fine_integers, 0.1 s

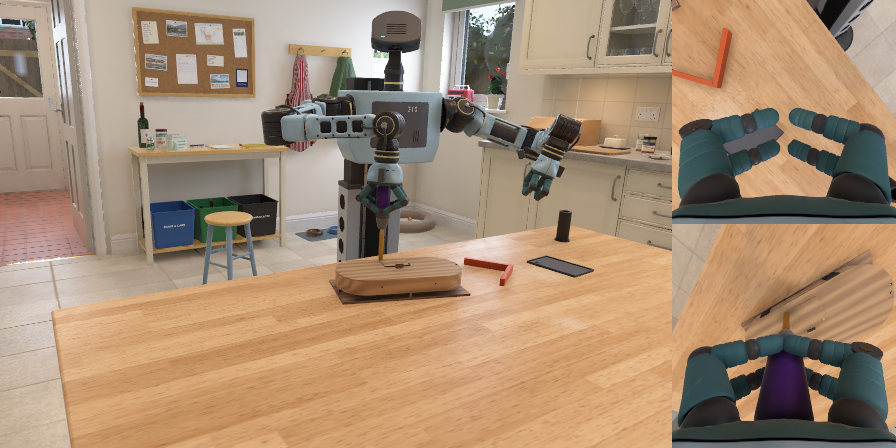R 490 -214 931, 1 -4 -100, 57 82 -3, 0, tips 19 -7 105, 19 6 104, -19 13 108, -19 -13 108. L 402 291 932, -17 -30 -94, -87 50 0, 8, tips 19 12 109, 19 -12 109, -19 -12 109, -19 12 109. Base. Camera 1640 -727 1228, -92 31 -25, 32 95 2
48959,-21351,93110,9325,29771,-523,0,1878,-707,10461,1857,637,10374,-1857,1336,10770,-1857,-1291,10818,40219,29085,93194,14131,-24529,2509,778,1858,1181,10928,1857,-1217,10891,-1857,-1152,10867,-1857,1166,10868,0,0,0

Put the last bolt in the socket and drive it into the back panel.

48994,-21233,92963,9327,29779,-535,0,1863,-235,10062,1857,-129,9707,-1857,-230,9472,-1857,298,9488,40265,29064,93182,14131,-24526,2504,795,1858,1168,10920,1857,-1235,10933,-1857,-1169,10880,-1857,1184,10883,-3,0,-2
